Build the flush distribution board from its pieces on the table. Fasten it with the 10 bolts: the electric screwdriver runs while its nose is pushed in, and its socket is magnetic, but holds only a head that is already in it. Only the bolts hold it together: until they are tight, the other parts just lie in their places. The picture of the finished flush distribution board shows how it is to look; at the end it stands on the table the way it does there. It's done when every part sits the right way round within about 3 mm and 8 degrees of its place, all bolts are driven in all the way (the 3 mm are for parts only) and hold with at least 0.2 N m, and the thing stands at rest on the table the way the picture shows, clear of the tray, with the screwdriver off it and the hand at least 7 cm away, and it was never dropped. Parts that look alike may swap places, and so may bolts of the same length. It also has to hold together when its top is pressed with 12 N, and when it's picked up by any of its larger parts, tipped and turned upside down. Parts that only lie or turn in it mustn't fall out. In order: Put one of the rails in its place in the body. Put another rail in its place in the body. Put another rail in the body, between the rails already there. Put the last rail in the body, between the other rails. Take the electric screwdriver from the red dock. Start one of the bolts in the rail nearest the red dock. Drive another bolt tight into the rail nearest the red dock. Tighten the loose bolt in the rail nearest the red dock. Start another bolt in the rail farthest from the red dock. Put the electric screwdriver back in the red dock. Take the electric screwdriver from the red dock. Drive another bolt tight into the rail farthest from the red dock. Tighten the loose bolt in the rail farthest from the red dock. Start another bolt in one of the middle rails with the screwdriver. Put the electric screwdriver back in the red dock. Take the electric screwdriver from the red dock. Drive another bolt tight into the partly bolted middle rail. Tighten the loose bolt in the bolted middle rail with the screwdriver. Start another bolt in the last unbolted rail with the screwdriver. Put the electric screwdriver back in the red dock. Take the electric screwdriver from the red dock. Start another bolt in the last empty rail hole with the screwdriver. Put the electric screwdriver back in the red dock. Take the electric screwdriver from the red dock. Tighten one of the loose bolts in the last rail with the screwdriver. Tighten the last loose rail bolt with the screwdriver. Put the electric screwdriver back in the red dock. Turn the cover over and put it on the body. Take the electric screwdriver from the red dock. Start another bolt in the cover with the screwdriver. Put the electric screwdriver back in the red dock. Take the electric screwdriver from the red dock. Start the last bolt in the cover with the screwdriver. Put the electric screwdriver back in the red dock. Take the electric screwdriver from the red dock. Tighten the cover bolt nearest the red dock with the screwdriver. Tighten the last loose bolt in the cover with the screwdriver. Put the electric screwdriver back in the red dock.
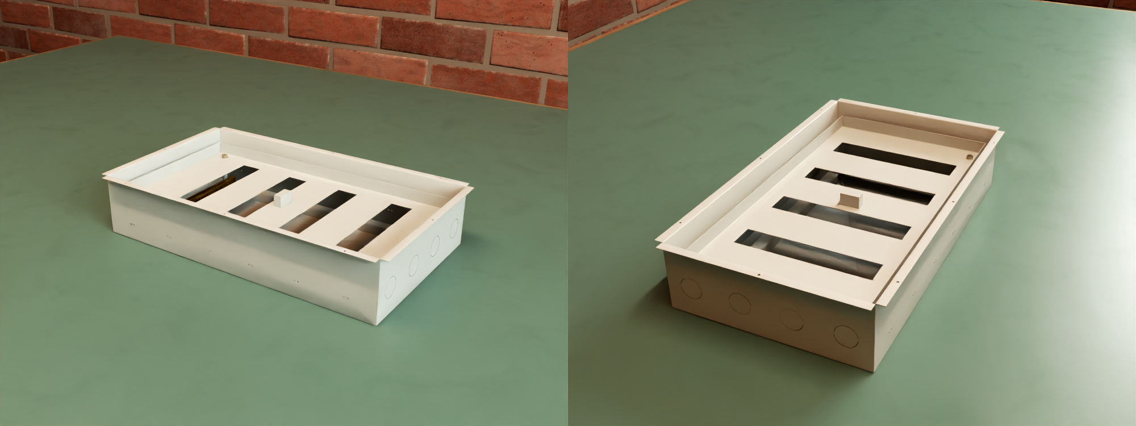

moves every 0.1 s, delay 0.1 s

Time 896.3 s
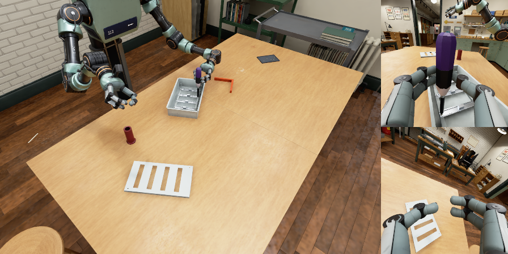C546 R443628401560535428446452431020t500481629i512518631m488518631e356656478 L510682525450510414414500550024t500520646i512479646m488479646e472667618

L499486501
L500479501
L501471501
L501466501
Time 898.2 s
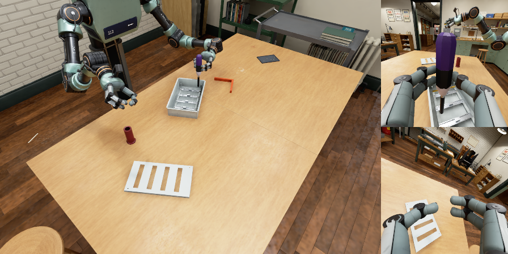C546 R443628401560535428446452431020t500481629i512518631m488518631e356656478 L511663525450510414414500551024t500520646i512479646m488479646e474665621

B500476500
B500466500
B501457501
B501449501
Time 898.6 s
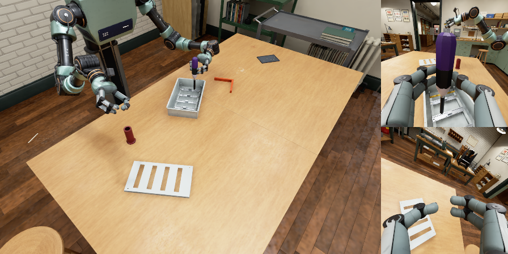C546 R436628392560535428446452431020t500481629i512518631m488518631e350656471 L503663516450510414414500551024t500520646i512479646m488479646e468665614

B501442501
B501439501
B501436501
B500433501
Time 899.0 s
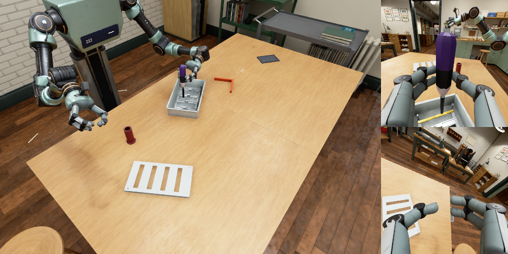C546 R420628372560535428446452431020t500481629i512518631m488518631e335656452 L487663497450510414414500550024t500520646i512479646m488479646e452665595

L498498500 B500434500
B501437500
B501439501
B501445501
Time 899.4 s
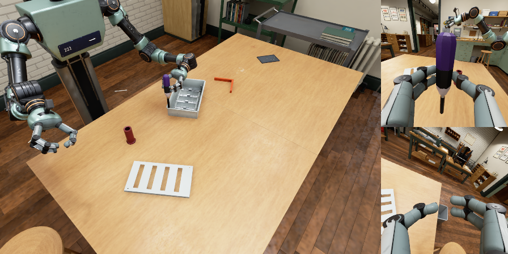C546 R401628350560535428446452431020t500481629i512518631m488518631e316656430 L468663475450510414413500550024t500520646i512479646m488479646e433665573

B501451500
B500458500
B500469501
B500479501
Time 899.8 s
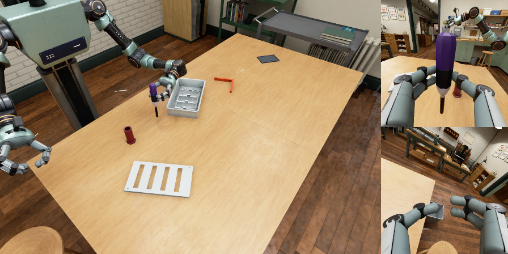C546 R388629334560535429446452431020t500481629i512518631m488518631e302656413 L454663459450510414413500550024t500520646i512479646m488479646e419665557

B500489500
hold
hold
hold
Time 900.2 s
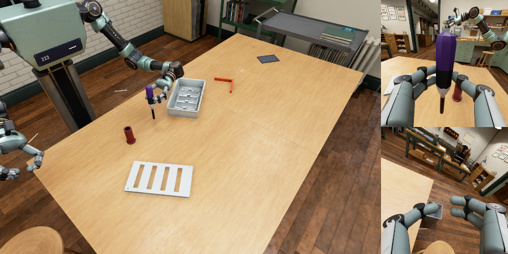C546 R386628332560535429446452431020t500481629i512518631m488518631e298656409 L452663456450510414413500550024t500520646i512479646m488479646e415665552

hold
hold
hold
Li500518494
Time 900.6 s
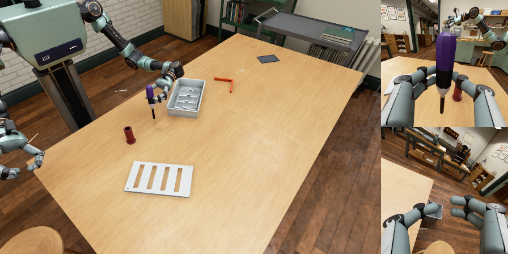C546 R386628332560535429446452431020t500481629i512518631m488518631e298656409 L452663456450510414413500550024t500520646i512479646m488479646e415665552

hold
hold
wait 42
L498498500
L495498499501501501500
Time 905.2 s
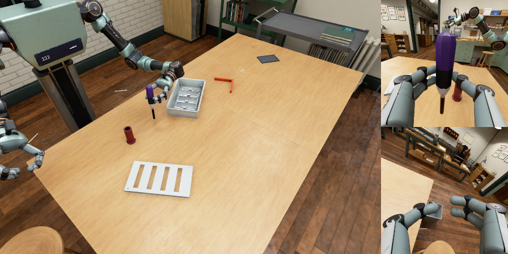C546 R386628332560535429446452431020t500481629i512518631m488518631e298656409 L452663456450510414413500550024t500520646i512479646m488479646e415665552

L489496496503503501500
L481493491503505501500
L473489486501506500500
L467484482498507498500
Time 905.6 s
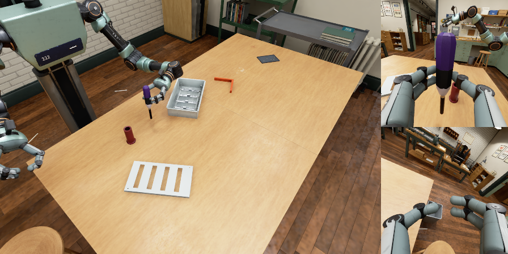C546 R386628332560535429446452431020t500481629i512518631m488518631e298656409 L448662454447512416416497553024t500520646i512479646m488479646e414666549

L463482479496508497500
L461483478495509497500
L464487479496509498500
L470493482498509499500
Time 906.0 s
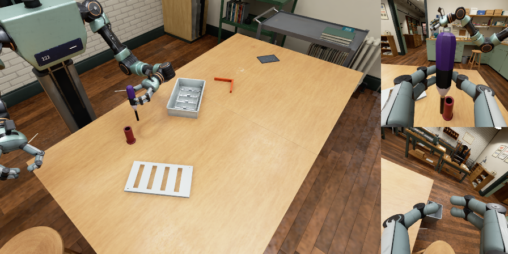C546 R386628332560535428446452431020t500481629i512518631m488518631e298656409 L432656445438510423422503563024t500520646i512479646m488479646e407668539

L478500487500508501500
L487504493502505502500
L494505498503503502500
hold
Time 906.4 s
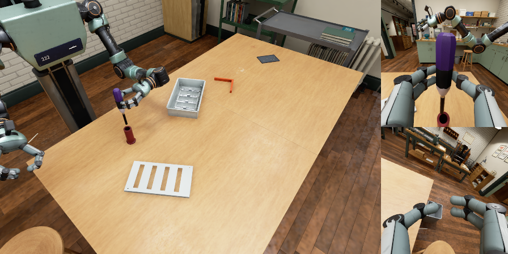C546 R386628332560535429446452431020t500481629i512518631m488518631e298656409 L422655439429510430430503571024t500520646i512479646m488479646e403668530

L499499501
hold
hold
hold
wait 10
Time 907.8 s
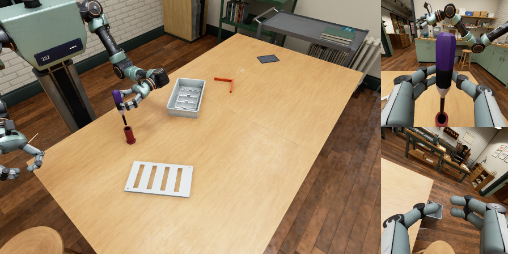C546 R386628332560535429446452431020t500481629i512518631m488518631e298656409 L421656438428510431431501572024t500520646i512479646m488479646e403667530

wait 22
L499499502
L499503502
L500509502
L500515502
L500521502
L500527502
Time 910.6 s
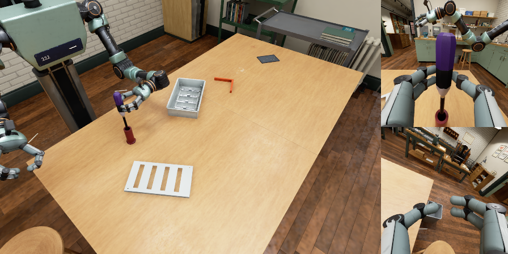C546 R386628332560535429446452431020t500481629i512518631m488518631e298656409 L421661439428510431431501572024t500520646i512479646m488479646e402668530

L500529502
L499529502
L499526501
L499520501
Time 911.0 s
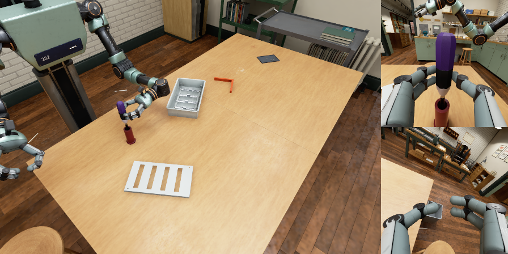C546 R386628332560535429446452431020t500481629i512518631m488518631e298656409 L421674439428510431431501572024t500520646i512479646m488479646e401669531

L500514501500500500500
L500508501
L500503501
hold
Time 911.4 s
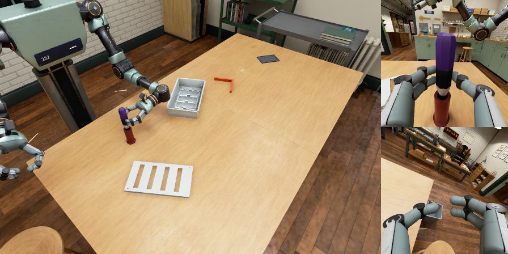C546 R386628332560535429446452431020t500481629i512518631m488518631e298656409 L421681439428510431431501572024t500520646i512479646m488479646e402669531

hold
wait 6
L499499501
L499501501
L499502501
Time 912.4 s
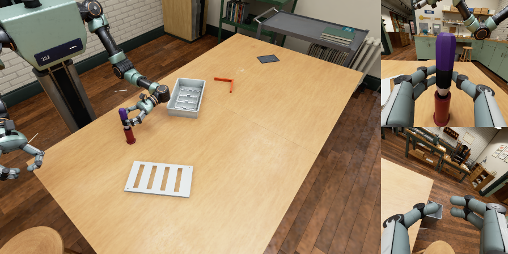C546 R386628332560535429446452431020t500481629i512518631m488518631e298656409 L421682439428510431431501572024t500520646i512479646m488479646e402669531

L499503501
L499504501
L500505501
L500504501
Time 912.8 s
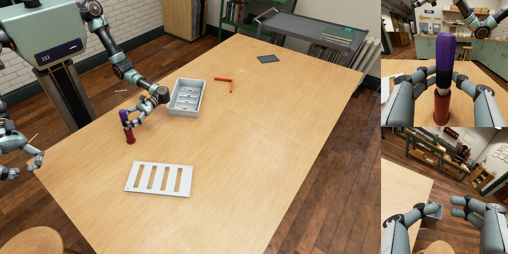C546 R386628332560535429446452431020t500481629i512518631m488518631e298656409 L421684439428510431431501572024t500520646i512479646m488479646e402669531

L499502501
L499501501t500478490i500517494m500518493
Lt500481493i500514496m500515495
Lt500492497i500506498m500507498
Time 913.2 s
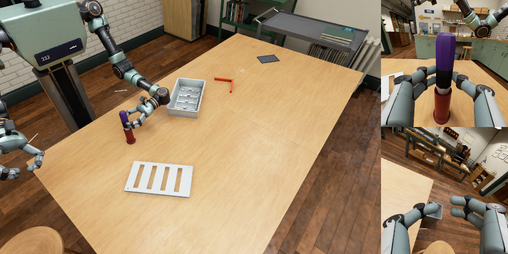C546 R386628332560535429446452431020t500481629i512518631m488518631e298656409 L421686439428510431431501572024t500520646i512479646m488479646e402668530

Lt500501500i500499500m500499500
Lt500502500i500498500m500498500
Lt500503500i500497500m500497500
Lt500503500i500497500m500497500
hold
Lt500503500i500499500m500499500
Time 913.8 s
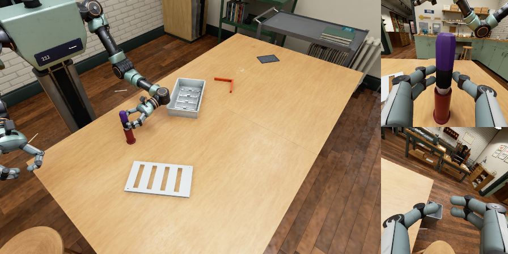C546 R386628332560535429446452431020t500481629i512518631m488518631e298656409 L421686439428510431431501572031t500524646i512475646m488476646e402668530

Lt500503500i500499500m500499500
Lt500510499i500492500m500491500
hold
Lt500507500i500493500
Lt500503500
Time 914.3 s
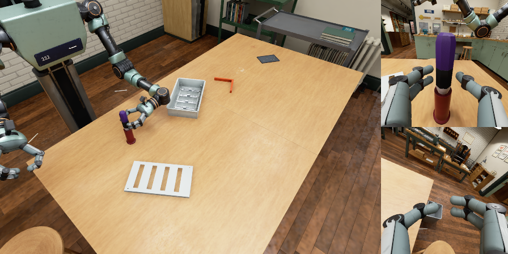C546 R386628332560535429446452431020t500481629i512518631m488518631e298656409 L421686439428510431431501572046t500532645i512469647m488469646e402668530

hold
Lt500502500i500497500m500498500
Lt500506500i500494500m500494500
Li500494500
hold
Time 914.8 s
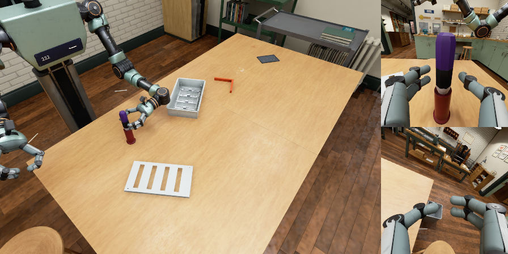C546 R386628332560535429446452431020t500481629i512518631m488518631e298656409 L421686439428510431431501572056t500537645i512464647m488464646e402668530

hold
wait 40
L500499502
L501500502499500501500
L502501503498500502500
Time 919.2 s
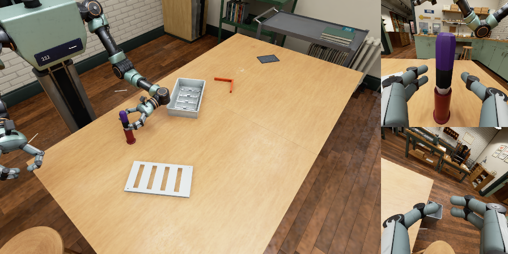C546 R386628332560535429446452431020t500481629i512518631m488518631e298656409 L421686439428510431431501572064t500541645i512460647m488460646e402668530

L501502502498500502500
L500502501498500502500
L498501499498500501500
L497500498
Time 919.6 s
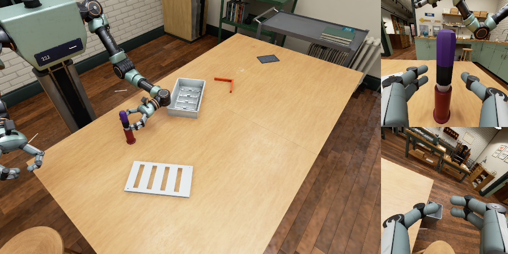C546 R386628332560535429446452431020t500481629i512518631m488518631e298656409 L422687439428506431431500572064t500541645i512460647m488460646e403668530

L498499498
L498499499
hold
hold
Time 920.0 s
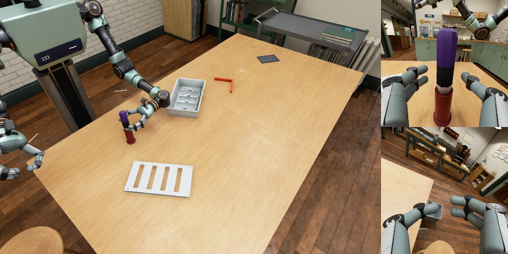C546 R386628332560535429446452431020t500481629i512518631m488518631e298656409 L421687438428505431431501572064t500541645i512460647m488460646e403668529

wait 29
L500499502
hold
Lt500495500i500505500m500505500
L500499501
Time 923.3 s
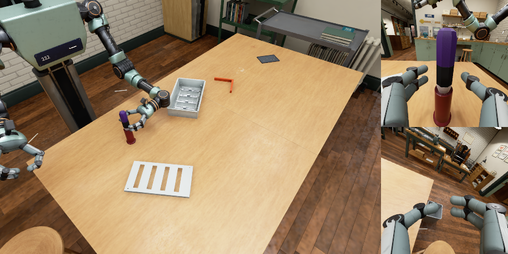C546 R386628332560535429446452431020t500481629i512518631m488518631e298656409 L421687438428505431431501572063t500541645i512460647m488460646e403668529

Lt500495500i500505500
Lt500495500i500505500m500505500
Lt500495500i500505500m500505500
Lt500495500i500505500
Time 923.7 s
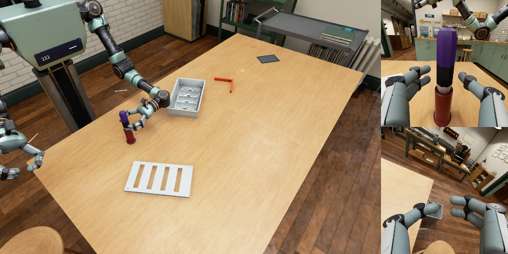C546 R386628332560535429446452431020t500481629i512518631m488518631e298656409 L421687438428505431431501572051t500535646i512466647m488466646e403668529

Lt500495500i500505500m500505500
Lt500495500i500505500m500505500
Lt500495500i500505500
Lt500495500i500505500m500504500
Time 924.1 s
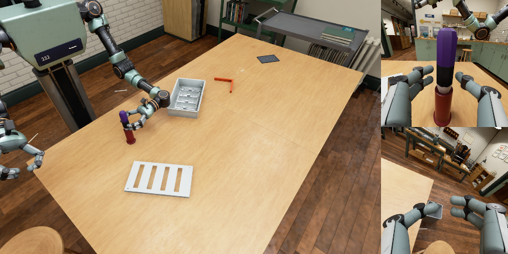C546 R386628332560535429446452431020t500481629i512518631m488518631e298656409 L421687438428505431431501572040t500529646i512472647m488471646e403668529

Lt500495500i500505500m500504500
Lt500495500i500505500m500504500
Lt500495500i500505500m500504500
Lt500499500i500505500m500504500
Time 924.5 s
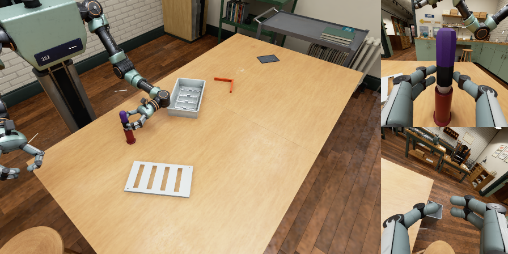C546 R386628332560535429446452431020t500481629i512518631m488518631e298656409 L421687438428505431431501572030t500523646i512477647m488476646e403668529

Li500501500m500504501
Lm500504501
Lt500498499i500501499m500499500
Lt500490497i500508498m500506498
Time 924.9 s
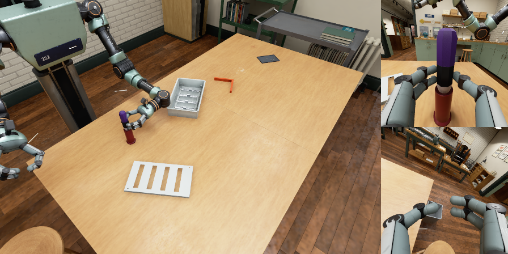C546 R386628332560535429446452431020t500481629i512518631m488518631e298656409 L421687438428505431431501572028t500524646i512478647m488479647e403668529

Lt500481493i500515495m500512495
Lt500475490i500520493m500518493
hold
hold
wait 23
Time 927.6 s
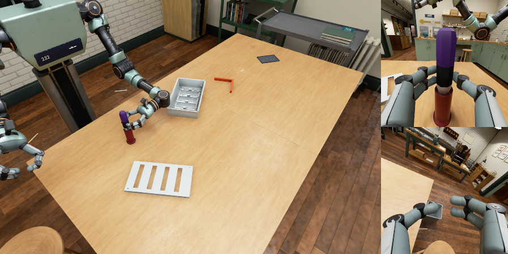C546 R386628332560535429446452431020t500481629i512518631m488518631e298656409 L421687438428505431431501572024t500521645i512480646m488480646e403668529

hold
hold
hold
hold
hold
hold
Lm500518493
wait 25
L500498501
L500497501
L500494501
L500489501
L499483502t500478490
L499478502
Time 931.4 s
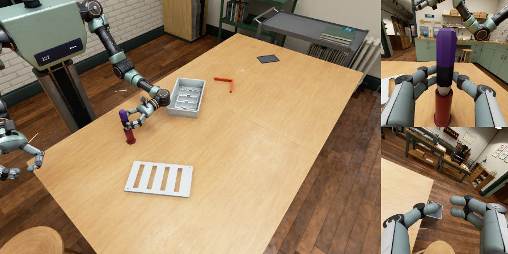C546 R386628332560535429446452431020t500481629i512518631m488518631e298656409 L421684438428506431431501572024t500521645i512480646m488480646e402668530

L499473501
L500468501
L500465501t500478491
L500463501499500500500
